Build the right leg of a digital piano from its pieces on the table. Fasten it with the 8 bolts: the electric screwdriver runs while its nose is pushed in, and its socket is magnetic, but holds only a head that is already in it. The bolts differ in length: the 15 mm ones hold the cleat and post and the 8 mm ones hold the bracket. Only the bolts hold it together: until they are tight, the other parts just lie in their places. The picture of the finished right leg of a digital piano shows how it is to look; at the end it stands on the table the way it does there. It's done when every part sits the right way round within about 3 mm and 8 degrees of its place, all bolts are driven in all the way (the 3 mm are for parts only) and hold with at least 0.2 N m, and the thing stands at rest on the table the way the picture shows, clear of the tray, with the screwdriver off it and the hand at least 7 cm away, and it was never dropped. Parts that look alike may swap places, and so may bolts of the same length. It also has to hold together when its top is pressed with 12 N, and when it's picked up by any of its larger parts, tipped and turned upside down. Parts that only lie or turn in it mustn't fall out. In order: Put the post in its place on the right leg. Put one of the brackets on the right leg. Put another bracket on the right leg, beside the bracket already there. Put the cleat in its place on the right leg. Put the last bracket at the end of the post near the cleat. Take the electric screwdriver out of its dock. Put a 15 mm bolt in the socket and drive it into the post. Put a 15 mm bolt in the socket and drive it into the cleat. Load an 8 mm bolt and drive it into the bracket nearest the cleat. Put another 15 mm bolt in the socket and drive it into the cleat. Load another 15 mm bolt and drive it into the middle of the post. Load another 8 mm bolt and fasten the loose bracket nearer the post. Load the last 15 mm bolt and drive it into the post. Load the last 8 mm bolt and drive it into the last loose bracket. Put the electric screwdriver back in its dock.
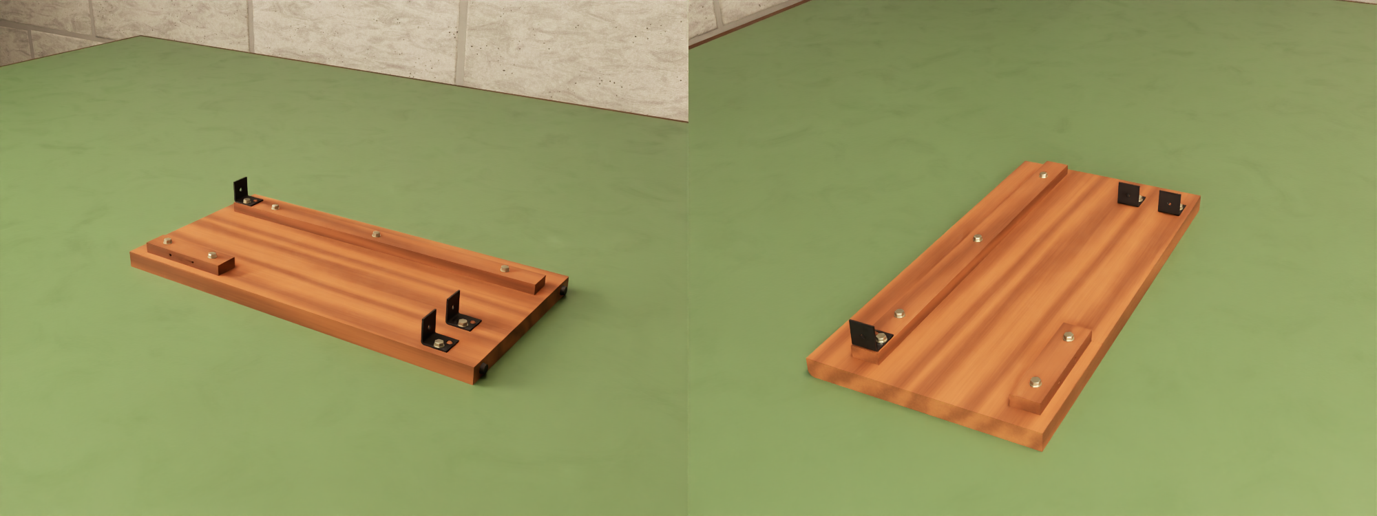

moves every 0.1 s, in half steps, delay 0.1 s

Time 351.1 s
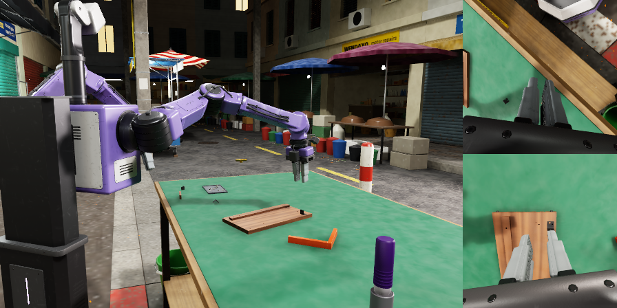C509 R567580579511599509573498432024e482502559 L415576620530589466440546566010e351476590

R496486610517448458500
R492478618515448452500e460464505
R484468624513448446500
R478458624511450440500
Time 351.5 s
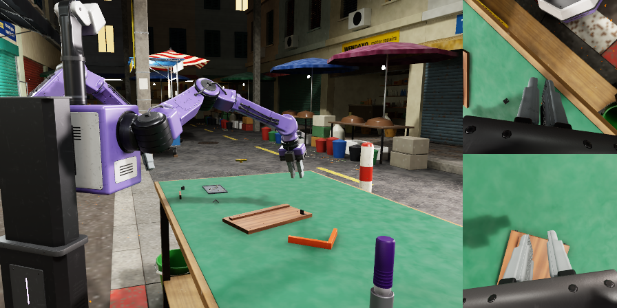C509 R567578598531592526589482458024e475495561 L415576620530589466440546566010e351476590

R468450622509452436500e448458501
R460440619507460432500
R454440611513478440500
R453452591529508464500e472468488
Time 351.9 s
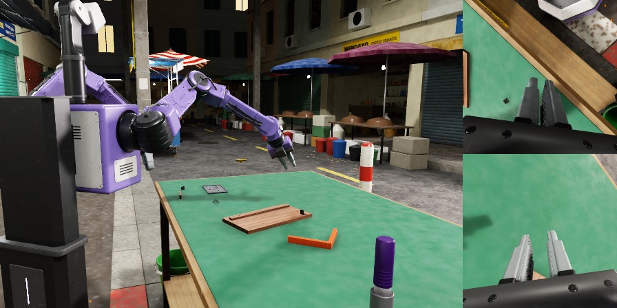C509 R563571616549577540587456478024e468491561 L415576620530589466440546566010e351476590

R459474567546538491500e494476486
R461494541554558513500e508480484
R458510521552568527500
R448524503545570535500
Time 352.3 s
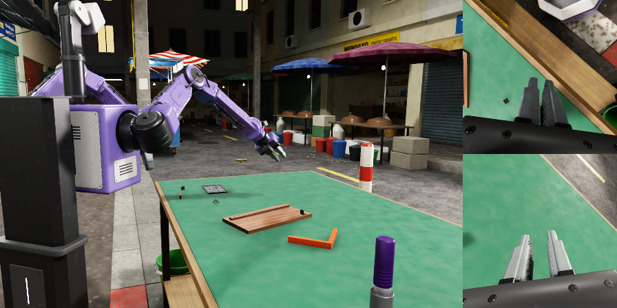C509 R554565630566560546575454452024e466485558 L415576620530589466440546566010e351476590

R432536489537572543500
R414544481527570548500e510486486
R396550478517566554500
R380552478509560556500e512488484
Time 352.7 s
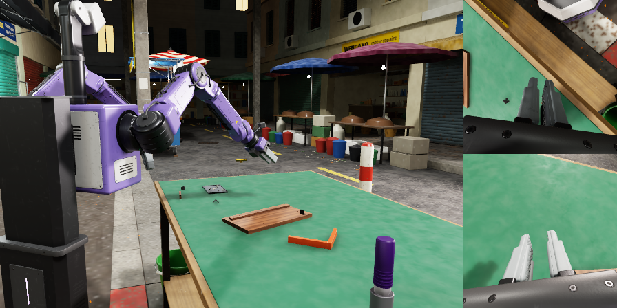C509 R543571628566568532556484418024e468483556 L415576620530589466440546566010e351476590

R366548478501554560500e512488486
R354542478497546560500
R350530482493538562500e510488486
R348522484491532560500
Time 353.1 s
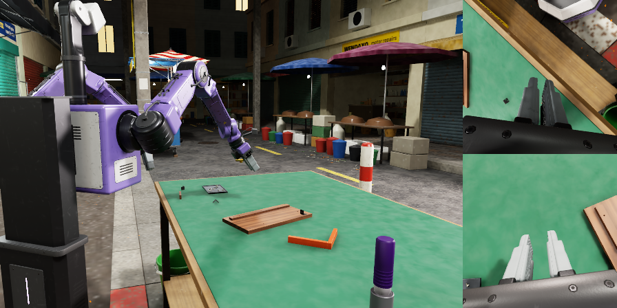C509 R521579625547587515531500405024e469480554 L415576620530589466440546566010e351476590

R354510486489526556500
R364502488489520552500e510494488
R378494490491514546500
R396490492493510540500
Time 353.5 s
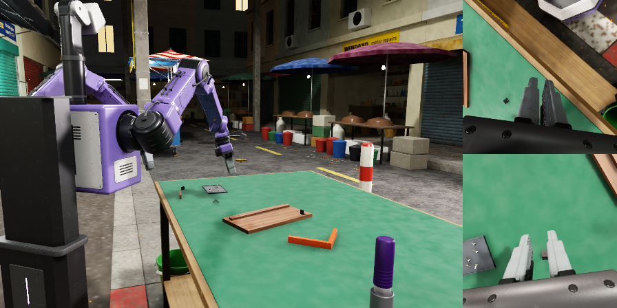C509 R496580622520598505517501401024e470479552 L415576620530589466440546566010e351476590

R416488493492508532500e506496494
R438490495494504524500
R460492499496502516500
R478496500
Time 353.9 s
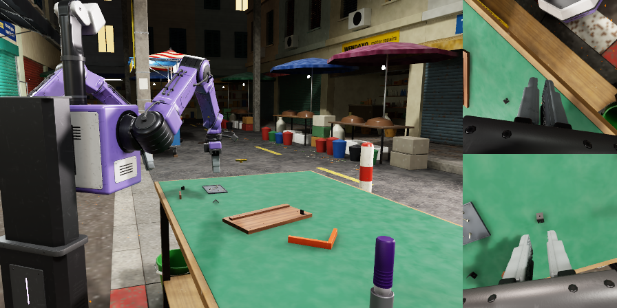C509 R482579621502600500512500401024e471478551 L415576620530589466440546566010e351476590

R492498500
hold
hold
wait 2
R500500500500500500504
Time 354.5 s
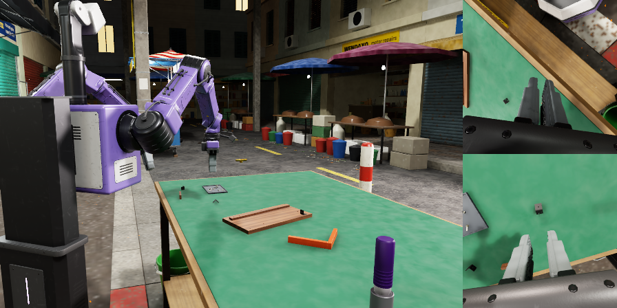C509 R481578621500600500512500401024e471478551 L415576620530589466440546566010e351476590

R500510500
R498524502
R498552502
R498580502
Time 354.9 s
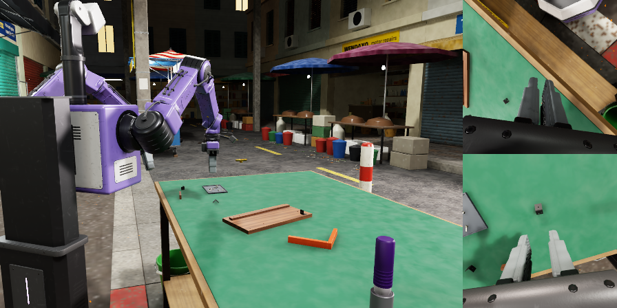C509 R481580621500600500512500401028e471480552 L414576619530589466440546566010e351476590

R500604498
R502612496
R502596496
R500570498
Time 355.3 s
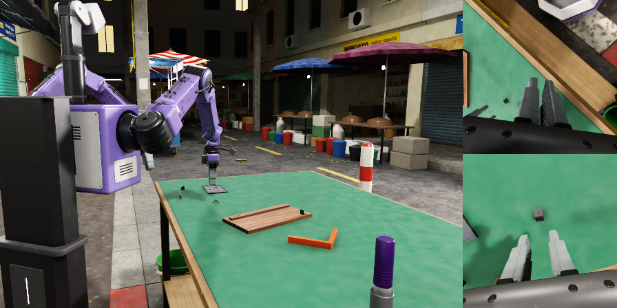C509 R481595621499600499512499401028e472486557 L415576620530589466440546566010e351476590

R498540500
hold
hold
hold
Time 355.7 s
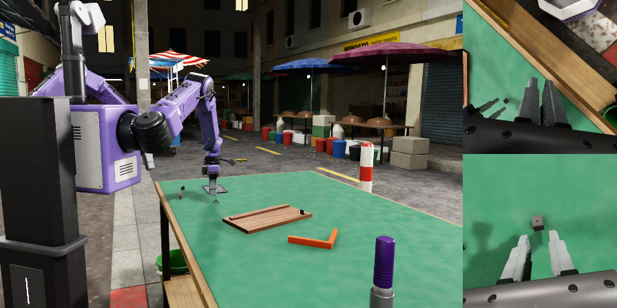C509 R481604621500600500512500401028e473492560 L415576620530589466440546566010e351476590

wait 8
R500504500
R500510500
R502524500
R502540502
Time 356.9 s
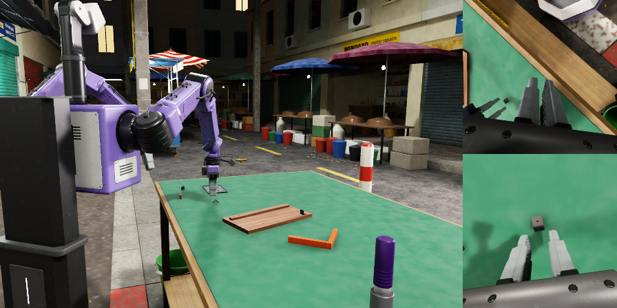C509 R481604621500600500512500401028e473492560 L414576620530589466440546566010e351476590

R502546502
R500540502
R500528500
hold
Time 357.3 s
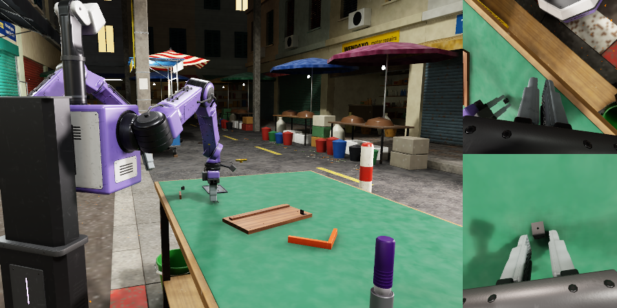C509 R481611621500600500513500401028e473497562 L415576620530589466440546566010e351476590

R500506500
hold
hold
R500500500500500500472
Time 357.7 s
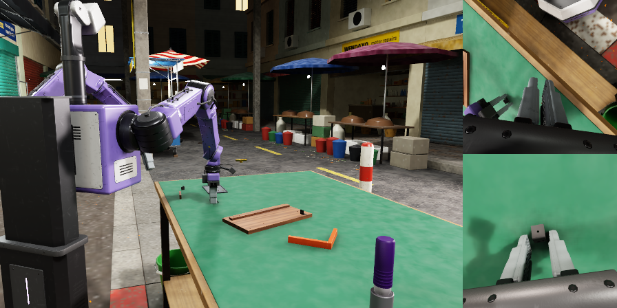C509 R481613621500600500512500401028e473498563 L415576620530589466440546566010e351476590

hold
hold
hold
hold
hold
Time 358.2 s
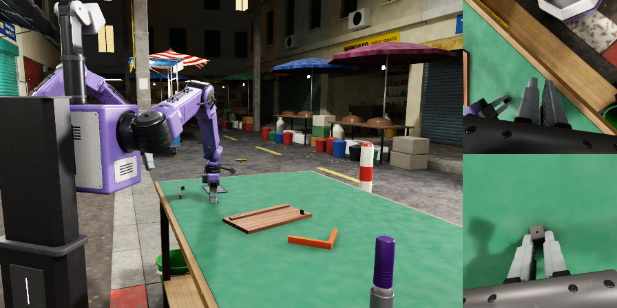C509 R481613621500600500512500401017e473498563 L415576620530589466440546566010e351476590

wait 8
R500494500
R500486502
R500468502
R500448502
R500428500
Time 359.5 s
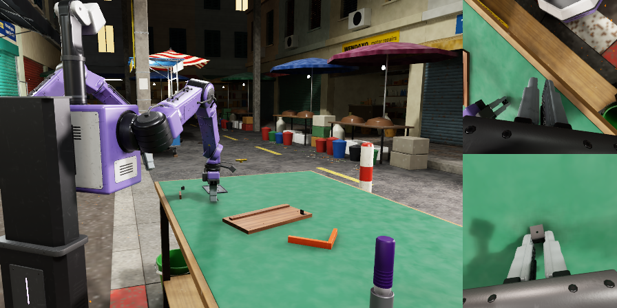C509 R481610622500600500512500401017e473497562 L415576620530589466440546566010e351476590

R500420498
R500428496
R500444498
R500466500
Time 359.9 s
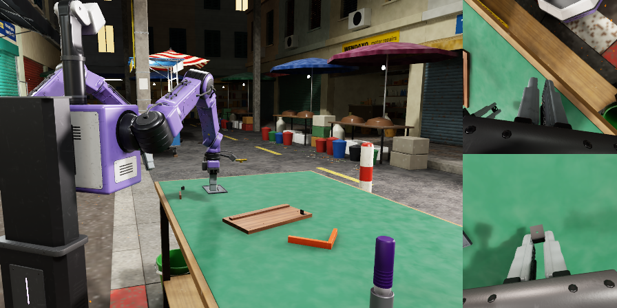C509 R481597621500600500512500401017e473488557 L414576619530589466440546566010e351476590

hold
R502494500
hold
hold
hold
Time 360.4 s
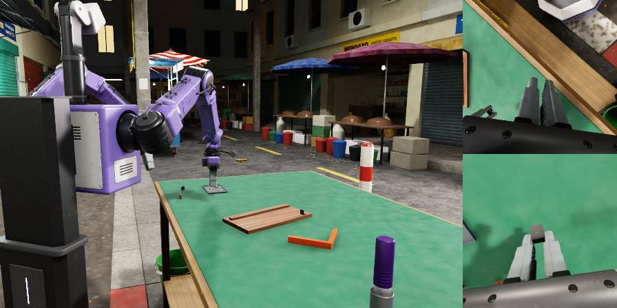C509 R481595621500600500512500401017e473487556 L415576620530589466440546566010e351476590

B500500499
R502500498500502500500 L502500500 B500500495
R508500492 L508500498500502500500 B500500489
R518500484500506500500 L518500494500504500500 B500500482
R526500476500506500500e504490490 L526500490500506500500 B500500475
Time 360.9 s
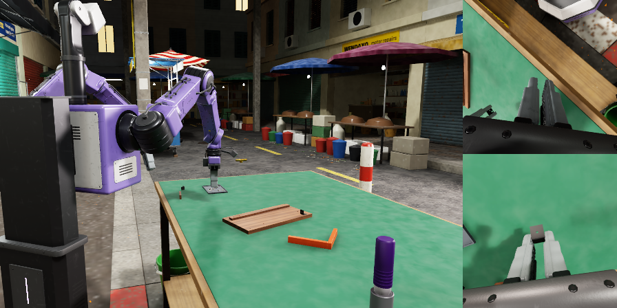C509 R483595620500600500510500401017e474487555 L416576619530589465441546567010e353477590

R530500472500508500500 L532500488500508500500 B500500468
R530500470500508500500 L532500486500508500500 B500500461
R530498468500508500500 L532498486500508500500 B500500455
R527500466500508500500 L530498486500508500500 B500500449
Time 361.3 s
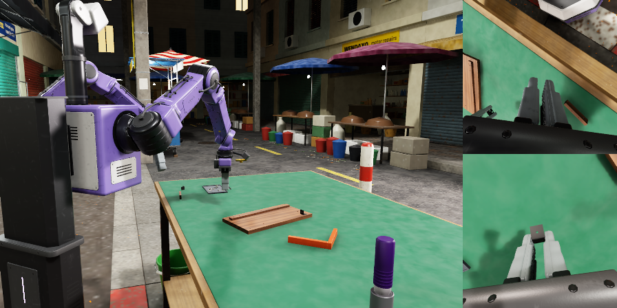C509 R499595604500600500495500400017e481484541 L433576613524589461452546575010e367479592

R526498468500508500500 L528500484502508500500 B500500444
R522500468 L526500484502506500500 B500500439
R518500470500506500500 L522500484500506500500 B500500434
R516500470500506500500 L520500484500506500500 B500500429
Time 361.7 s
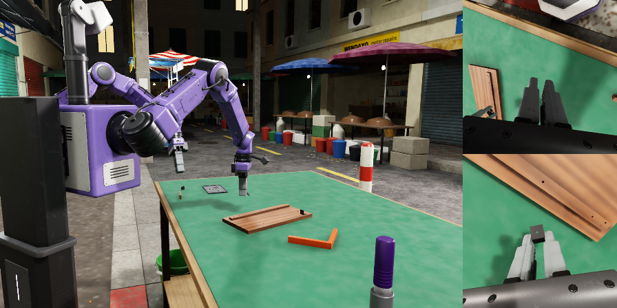C509 R517595577500600500475500403017e487483520 L454576600516589457468545583010e385480592

R512500472500506500500 L518500482500506500500 B500500425
R510498472500506500500 L518498482500506500500 B500500422
R508500472 L514500484 B500500419
R506498476500504500500 L512500486500504500500 B500500416
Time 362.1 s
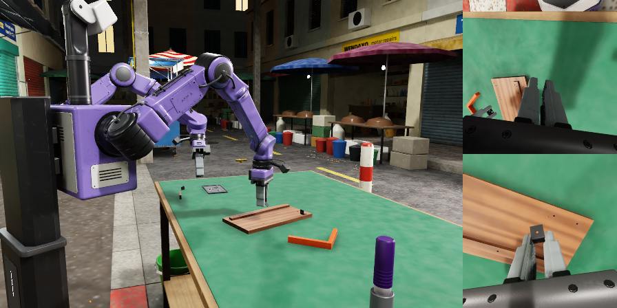C509 R530595541500600500452500412017e488482493 L476576579504589455490546588010e406482588

R504500478500504500500 L508500486500504500500 B500500413
R502498482498504500500 L506498488 B500500412
R500500484 L504498488 B500500411
R498498488 L504498492500502498500 B500500410
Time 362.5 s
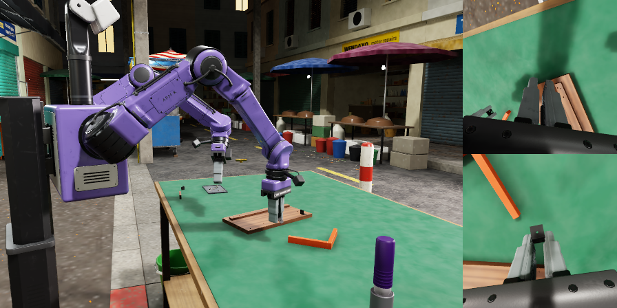C509 R535595500499600500430500428017e482481466 L492576551492589455514546588010e427483578

R498500492500502500500 L502500494 B500500409
L500500496 B500500410
B500500412
R500498502 L498500502 B500500413
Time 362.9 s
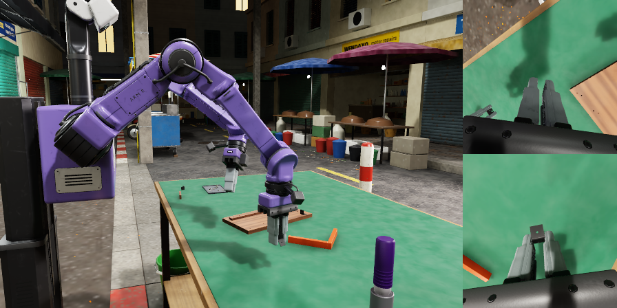C509 R528595459499600500414499450017e468481441 L500576520481589459537546581010e445483564

R500498506 L498500506 B500500415
R502498510500498500500 L500498510500498500500 B500500418
R506500514 L500498512 B500500421
R508500516500496500500 L500498514500496500500 B500500425
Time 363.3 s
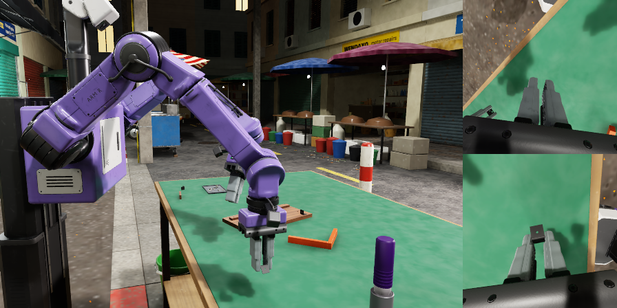C509 R514595426499600500404499471017e451481422 L501576492472589464555546570010e457482548

R510500518500496500500 L502500516500496500500 B500500429
R512498520500494500500 L502500518500496500500 B500500433
R514498522 L504500520500496500500 B500500438
R518498522500494498500 L506500522500494500500 B500500443
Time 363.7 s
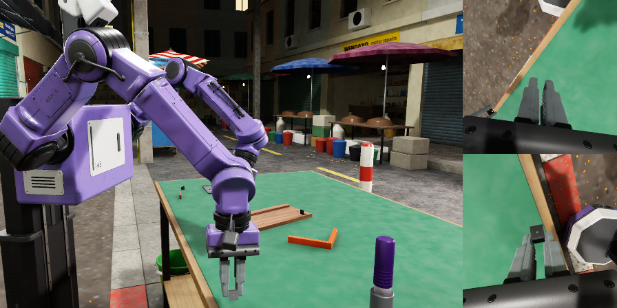C509 R497595404499600501401499489017e435482412 L496576470466589470566546559010e464482534

R520500524 L508500524500494500500 B500500449
R522500524500494500500 L508500526500494500500 B500500455
R526500526500494500500 L508500528500494500500 B500500461
R528498528500492500500 L512498530500494500500 B500500468
